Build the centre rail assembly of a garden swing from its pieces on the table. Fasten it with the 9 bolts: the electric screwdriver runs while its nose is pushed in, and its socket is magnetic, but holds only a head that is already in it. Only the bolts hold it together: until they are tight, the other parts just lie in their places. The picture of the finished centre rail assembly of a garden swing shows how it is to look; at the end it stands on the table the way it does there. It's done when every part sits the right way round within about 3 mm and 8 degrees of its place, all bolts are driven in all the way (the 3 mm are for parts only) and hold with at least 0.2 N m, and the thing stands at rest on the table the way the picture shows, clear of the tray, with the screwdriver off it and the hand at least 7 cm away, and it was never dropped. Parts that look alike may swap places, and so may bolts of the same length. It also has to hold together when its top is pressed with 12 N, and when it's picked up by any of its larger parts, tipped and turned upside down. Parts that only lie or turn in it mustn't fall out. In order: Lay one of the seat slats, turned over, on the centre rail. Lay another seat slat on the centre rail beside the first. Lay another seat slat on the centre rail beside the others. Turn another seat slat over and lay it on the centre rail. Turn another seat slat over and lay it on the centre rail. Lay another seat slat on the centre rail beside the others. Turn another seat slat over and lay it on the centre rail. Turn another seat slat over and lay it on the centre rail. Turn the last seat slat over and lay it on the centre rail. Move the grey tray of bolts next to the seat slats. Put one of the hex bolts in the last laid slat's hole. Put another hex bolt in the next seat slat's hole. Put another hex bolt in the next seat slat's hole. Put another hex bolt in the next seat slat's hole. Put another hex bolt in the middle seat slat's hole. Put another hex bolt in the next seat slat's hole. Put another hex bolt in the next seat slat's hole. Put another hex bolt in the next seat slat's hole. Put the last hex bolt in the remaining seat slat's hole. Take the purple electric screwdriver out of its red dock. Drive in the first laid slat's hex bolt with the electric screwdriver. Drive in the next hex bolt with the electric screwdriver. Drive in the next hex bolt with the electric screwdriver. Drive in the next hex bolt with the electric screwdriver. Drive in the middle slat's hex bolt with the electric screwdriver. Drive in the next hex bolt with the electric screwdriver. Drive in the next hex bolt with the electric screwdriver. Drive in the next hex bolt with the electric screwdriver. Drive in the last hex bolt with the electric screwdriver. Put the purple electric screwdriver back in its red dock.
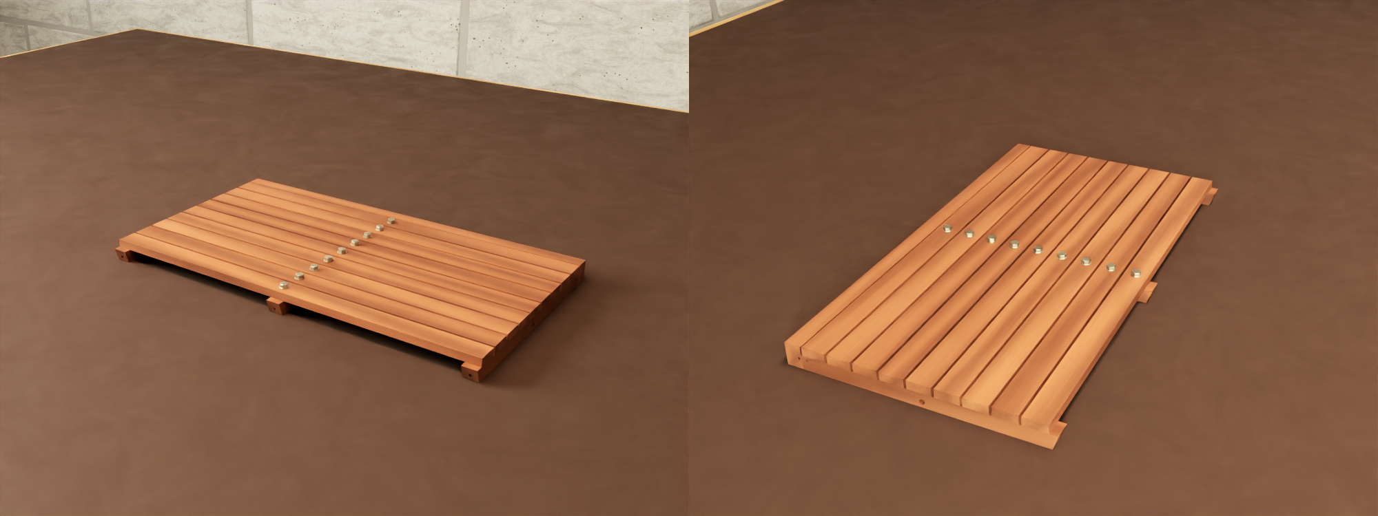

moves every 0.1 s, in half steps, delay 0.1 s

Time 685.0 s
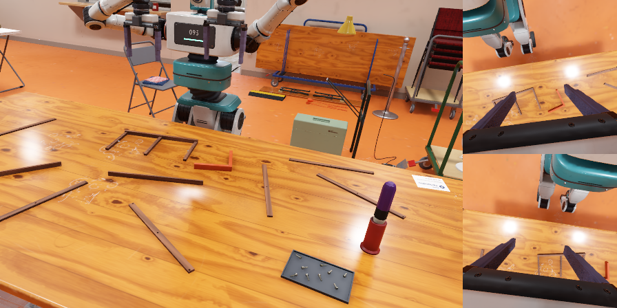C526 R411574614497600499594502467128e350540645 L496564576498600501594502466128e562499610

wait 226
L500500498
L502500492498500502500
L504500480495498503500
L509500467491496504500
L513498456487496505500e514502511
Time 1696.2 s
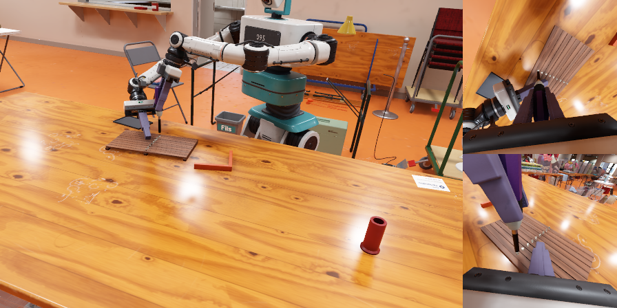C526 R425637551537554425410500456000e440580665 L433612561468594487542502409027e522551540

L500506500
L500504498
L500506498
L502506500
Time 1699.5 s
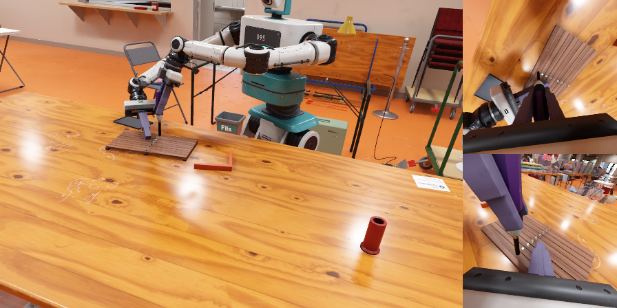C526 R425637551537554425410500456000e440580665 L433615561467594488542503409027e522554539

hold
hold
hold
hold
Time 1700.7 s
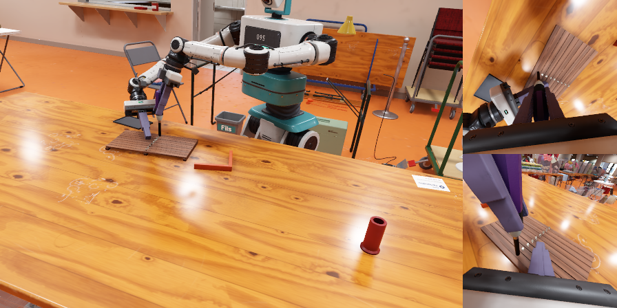C526 R425637551537554425410500456000e440580665 L433616561468594488542503409027e522554539

hold
L502510500
hold
L502510498
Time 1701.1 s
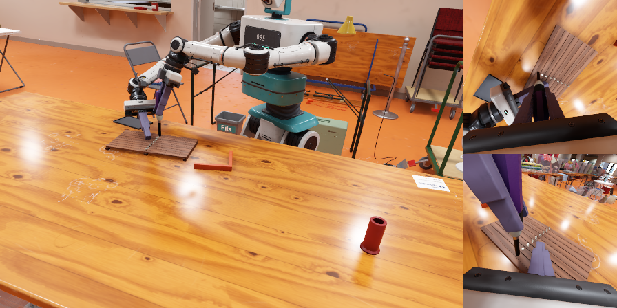C526 R425637551537554425410500456000e440580665 L433616561468594488542503409027e522554539

hold
hold
hold
hold
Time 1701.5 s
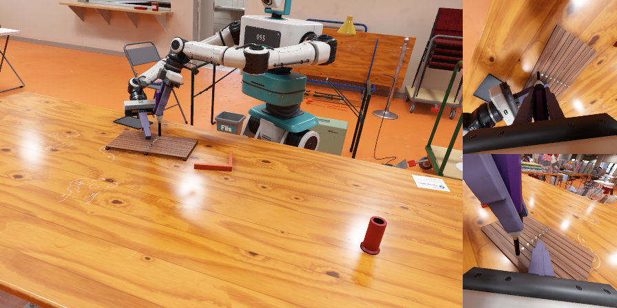C526 R425637551537554425410500456000e440580665 L433616561468594487543503410027e522554539

hold
L500510498
hold
L502510500
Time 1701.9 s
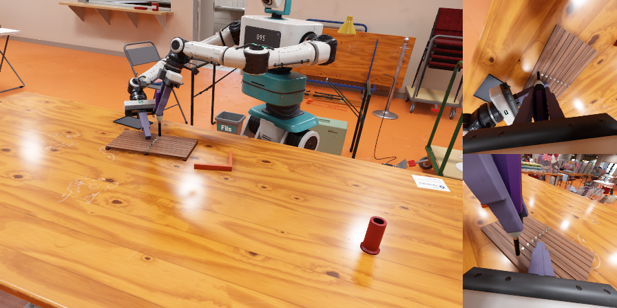C526 R425637551537554425410500456000e440580665 L433616561468594488542503409027e522554539

hold
hold
L500512498
hold
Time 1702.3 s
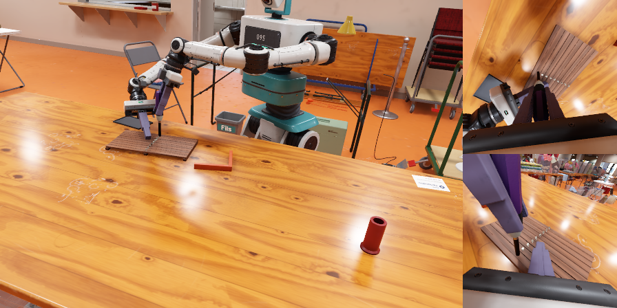C526 R425637551537554425410500456000e440580665 L433616561467594487542502409027e522554539

hold
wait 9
L500508500
L502502498
L502494498
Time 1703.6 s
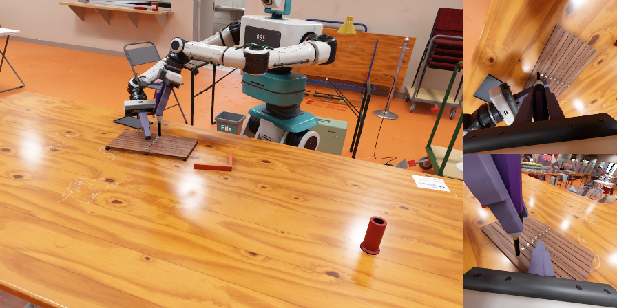C526 R425637551537554425410500456000e440580665 L433616561468594487542502409027e522554539

L500488498
L501480496
L499470494
L496474491
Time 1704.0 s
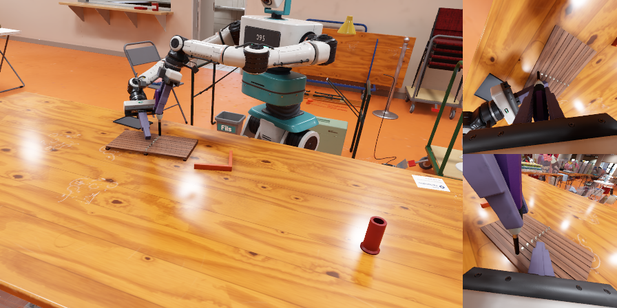C526 R425637551537554425410500456000e440580665 L433614561468594488542502409027e522552539

L493476486
L493480484
L495486487
L496492489
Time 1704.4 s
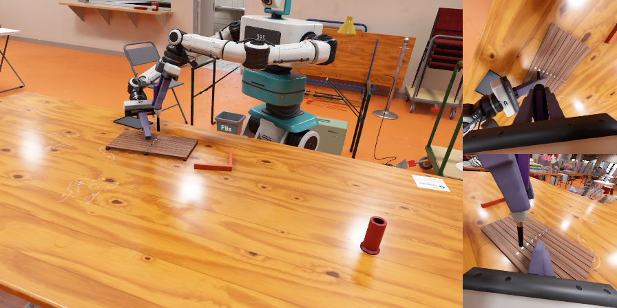C526 R425637551537554425410500456000e440580665 L432609558468594488542502409027e522550539

hold
hold
hold
hold
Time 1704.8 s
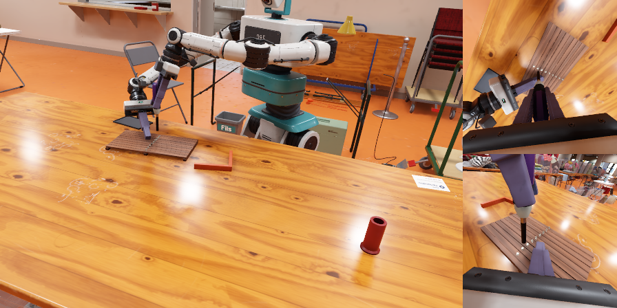C526 R425637551537554425410500456000e440580665 L432608556468594487542502409027e522549539

hold
hold
L500498500
hold
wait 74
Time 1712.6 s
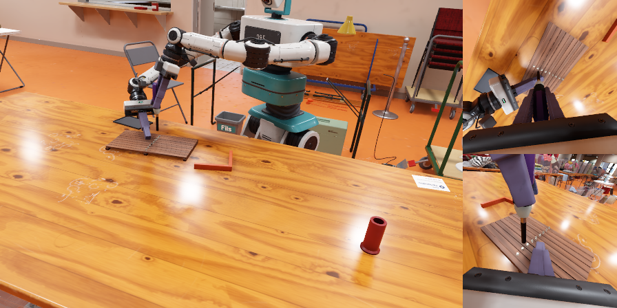C526 R425637551537554425410500456000e440580665 L432608557468594487542502409027e522549539

hold
hold
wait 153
L500500500
L500504500
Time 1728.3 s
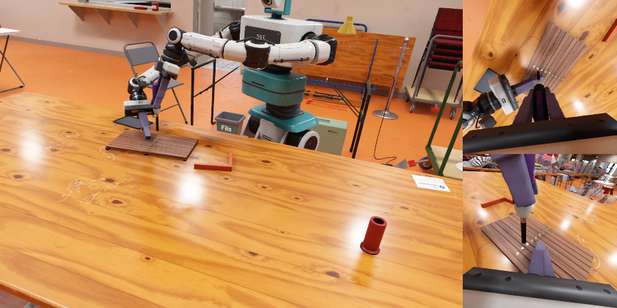C526 R425637551537554425410500456000e440580665 L432608557468594487542502409027e522549539

L502508500
L502508500
L502508500
L500510500
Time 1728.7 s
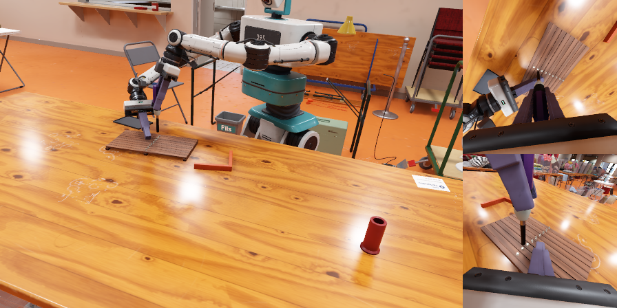C526 R425637551537554425410500456000e440580665 L432609557468594487542502409027e522550538

L498512500
L500512500
L502510500
L502510500
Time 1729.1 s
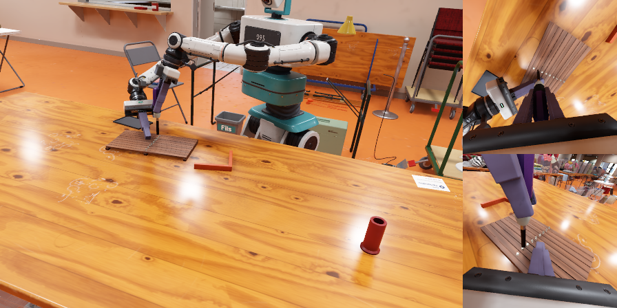C526 R425637551537554425410500456000e440580665 L432612557468594487542502409027e522551538

L500510500
L500506500
L500504502
L500506502
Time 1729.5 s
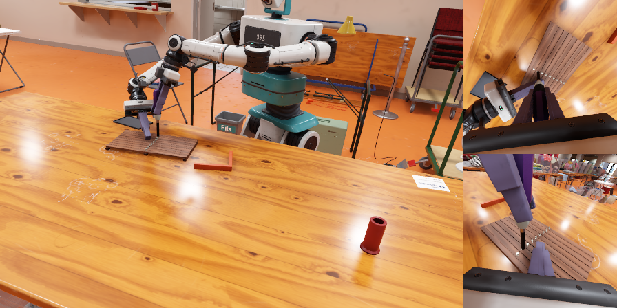C526 R425637551537554425410500456000e440580665 L432614557468594487542502409027e523552538

L500508500
L500510500
L500512500
L500514500
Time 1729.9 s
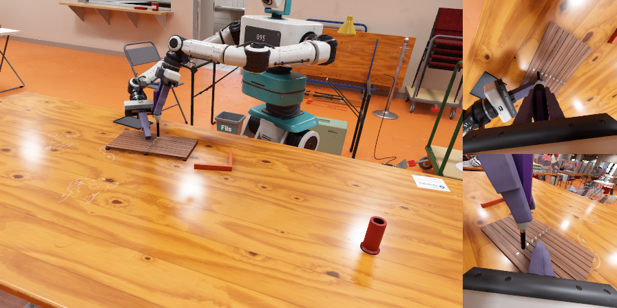C526 R425637551537554425410500456000e440580665 L432614557468594487542502409027e523552538

L500514498
L500514498
L500514500
L500512498
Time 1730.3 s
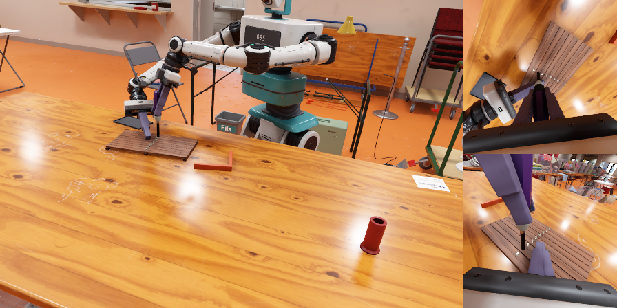C526 R425637551537554425410500456000e440580665 L433615557468594487542502409027e523553538

L500514500
hold
hold
L500512498
